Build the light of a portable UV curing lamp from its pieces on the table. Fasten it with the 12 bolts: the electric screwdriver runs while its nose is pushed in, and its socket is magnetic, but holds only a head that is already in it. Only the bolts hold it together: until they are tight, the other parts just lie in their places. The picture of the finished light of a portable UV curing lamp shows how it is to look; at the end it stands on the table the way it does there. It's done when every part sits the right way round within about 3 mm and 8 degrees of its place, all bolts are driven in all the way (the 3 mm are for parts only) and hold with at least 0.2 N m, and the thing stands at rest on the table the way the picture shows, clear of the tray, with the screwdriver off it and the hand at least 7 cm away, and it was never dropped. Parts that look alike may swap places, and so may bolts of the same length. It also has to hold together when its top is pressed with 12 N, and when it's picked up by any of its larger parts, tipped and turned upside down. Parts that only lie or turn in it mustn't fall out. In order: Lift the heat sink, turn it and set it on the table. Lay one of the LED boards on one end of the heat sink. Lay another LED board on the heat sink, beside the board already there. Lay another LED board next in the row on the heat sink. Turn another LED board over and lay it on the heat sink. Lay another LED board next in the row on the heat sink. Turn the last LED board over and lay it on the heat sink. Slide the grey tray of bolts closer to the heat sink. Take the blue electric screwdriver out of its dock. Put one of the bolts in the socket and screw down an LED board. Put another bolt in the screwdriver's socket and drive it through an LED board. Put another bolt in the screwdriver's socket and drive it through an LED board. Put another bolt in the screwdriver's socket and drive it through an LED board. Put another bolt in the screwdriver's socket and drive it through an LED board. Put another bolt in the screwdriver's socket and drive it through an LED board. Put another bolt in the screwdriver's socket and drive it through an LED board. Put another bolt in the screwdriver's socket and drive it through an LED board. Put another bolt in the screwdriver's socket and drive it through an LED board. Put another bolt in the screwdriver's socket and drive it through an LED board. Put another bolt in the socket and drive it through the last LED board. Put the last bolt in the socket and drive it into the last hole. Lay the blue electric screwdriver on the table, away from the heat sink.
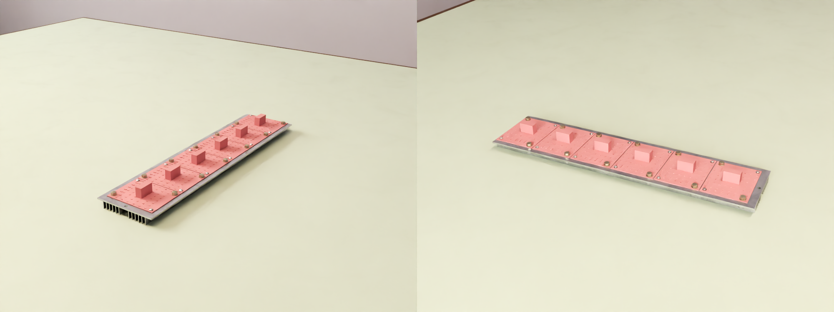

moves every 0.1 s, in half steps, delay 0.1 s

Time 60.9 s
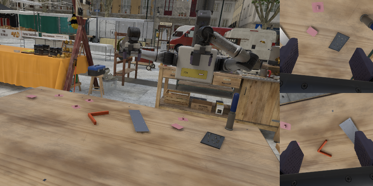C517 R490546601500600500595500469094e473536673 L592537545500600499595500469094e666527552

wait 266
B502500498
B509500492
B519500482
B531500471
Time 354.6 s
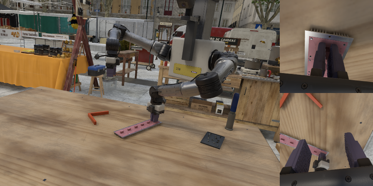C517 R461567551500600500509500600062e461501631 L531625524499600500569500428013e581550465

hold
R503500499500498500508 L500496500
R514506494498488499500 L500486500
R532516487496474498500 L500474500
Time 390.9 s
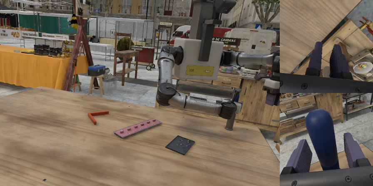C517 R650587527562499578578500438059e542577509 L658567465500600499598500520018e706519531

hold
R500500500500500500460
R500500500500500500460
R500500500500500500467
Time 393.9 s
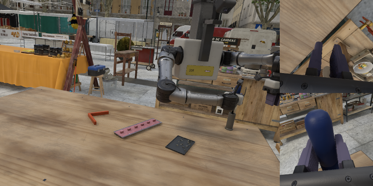C517 R650574527562499578578500438031e541572507 L658567465500600499598500520018e706519531

R502424501
R501428498
R501438498
R501454498
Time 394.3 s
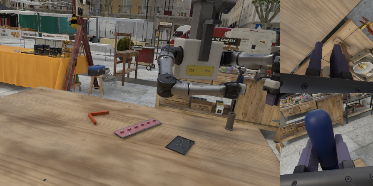C517 R650559527562499578578500438031e540564503 L658567465500600499598500520018e706519531

R503470499
hold
R500494500
hold
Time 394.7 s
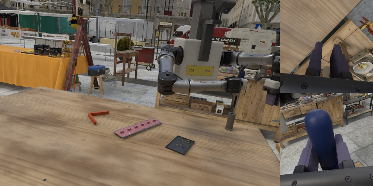C517 R650553527562499578578500438031e540560502 L658567465500600499598500520018e706519531

hold
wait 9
B500500499
B501499494
B502499485
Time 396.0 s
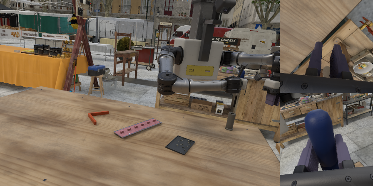C517 R650553527562499578578500438031e540560502 L658567465500600499598500520018e706519531

B504498474
B505498464
B506497455
B507496446
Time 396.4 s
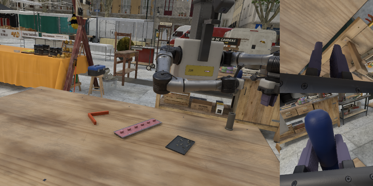C517 R644553523567499574574500433031e533560505 L648567460500600499599500513018e700519523

B508496439
B510496432
B511496426
B512497422
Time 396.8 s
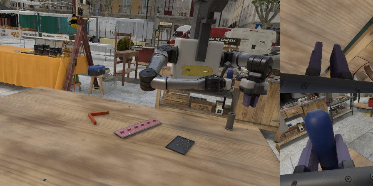C517 R627553514579499561561500421031e514560516 L620567452500600499600500496018e683519505

B513497419
B513497417
B514499415
B514500415
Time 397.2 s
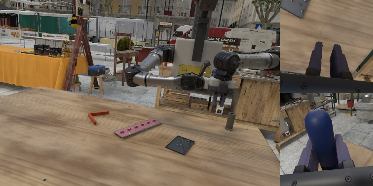C517 R603553506591499541541500409031e494560534 L582567447500600499596500473018e655519484

B513500417
B512500421
B512501425
B511502430
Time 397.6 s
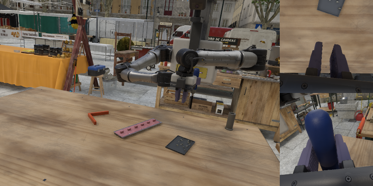C517 R578553503598499518518500402031e479560556 L543567451500600499587500451018e623519470

B510503436
B508503443
B507502451
B505502461
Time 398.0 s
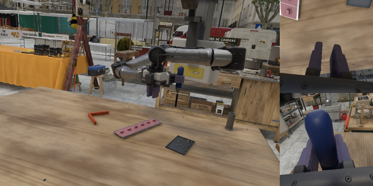C517 R559553505600499499499500400031e472560576 L516567460500600499576500435018e598519463

B504502470
B503501480
B501501490
hold
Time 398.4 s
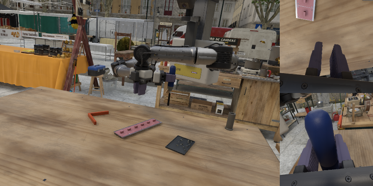C517 R551553507599499490490500401031e470560586 L503567467500600499570500428018e585519462

hold
hold
hold
hold
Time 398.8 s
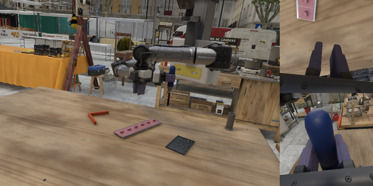C517 R551553507599499490490500401031e470560586 L503567468500600499569500428018e585519462

hold
hold
hold
hold
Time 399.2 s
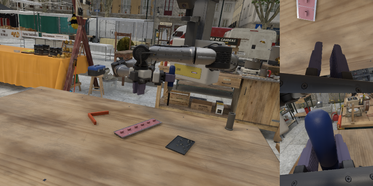C517 R551553507599499490490500401031e470560586 L503567468500600499569500428018e585519462

hold
hold
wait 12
R496498498500502500500 L503500499500504500491
R484500496500506500500 L509504496498514504500
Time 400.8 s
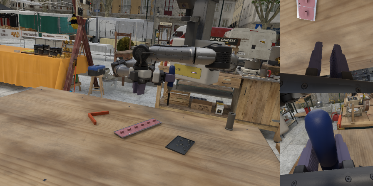C517 R551553507599499490490500401031e470560586 L503567468500600499569500428018e585519462

R464500495500514500500 L517508493495532504500
R439502491500524500500 L528512490492554507500
R418502489500532500500 L538516488488572510500
R402502485500538500500 L543520486486582510500e563506470
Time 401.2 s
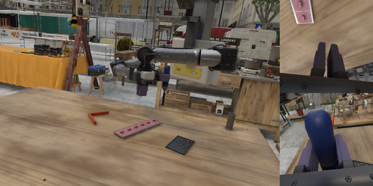C517 R541554506597499477477500403031e468561591 L507569466495600496546499411008e589520459

R397498482498542499500 L547520484484586510500
R394496483498542499500 L548520482480588508500
R391496484501542498500e485490555 L548520482477588506500e567508476
R390498486501542498500 L548520482475586505500
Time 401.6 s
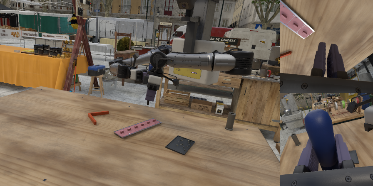C517 R520553502586498450450499414031e464561604 L517573463483598489486487402008e603522453

R389500487500542500500 L548520482474586502500
R392502487500542500500 L549522483470586500500e566504487
R395498486500542500500e493492535 L549520485467584499500
R399498486500540500500 L549520485464584499500
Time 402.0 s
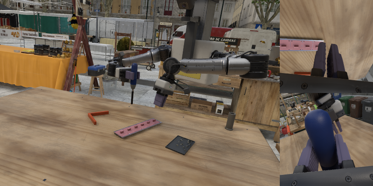C517 R497554499567498426426500433031e462559614 L528578460473595483433469433008e617523450

R410496487500534500500 L547520484463584497500
R436502489500524500500 L549524483462582496500
R461500493498516499500 L549520483458580494500
R482500495 L548520482456578493500
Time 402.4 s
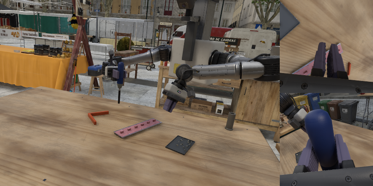C517 R480553497550498414413499450031e461558619 L538582457463590477409460492008e631524449

R494500499 L546520481453576491500
R500498500500500500500 L546520481452576488500e558498505
R500498500 L546520481450574488500
L546520481448572487500
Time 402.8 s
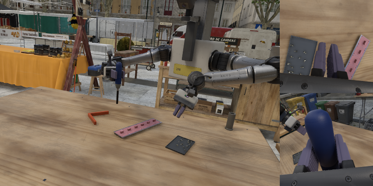C517 R479554497548498412412500452031e461559619 L548586453454584470419475553008e644525449

L549520485447570486500
L549518485445570485500
L547518484443568484500
L544520485443562484500
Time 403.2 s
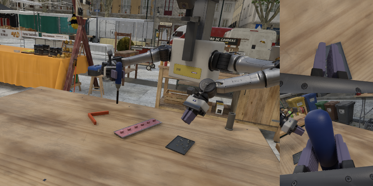C517 R479554497548498412412500452031e461559619 L558590449446576464456511589008e657526452

L539518486447554484500e551518515
L528512490461540489500
L518506491474524493500
L509502496488512496500
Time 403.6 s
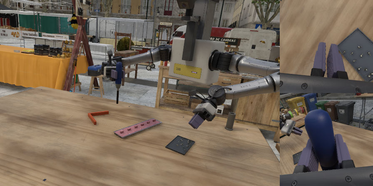C517 R479554497548498412412500452031e461558619 L565593446440569460491544589008e667529455

hold
L498498499500500500500
L497500501
hold
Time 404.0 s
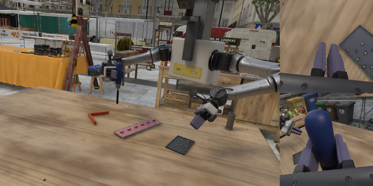C517 R479554497548498412412500452031e461558619 L566593446439568459494547588008e668529455

L500500500
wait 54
L500500500502498501505
L498504504511492501500
L495512506526484502500
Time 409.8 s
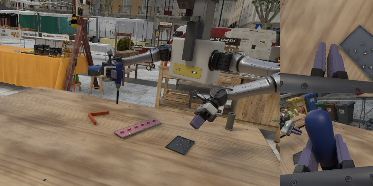C517 R479554497548498412412500452031e461558619 L566593446440568459493546588008e668530455

L489520512547468504500
L485526517567450506497
L482528522578438502500
L483530525581430497500
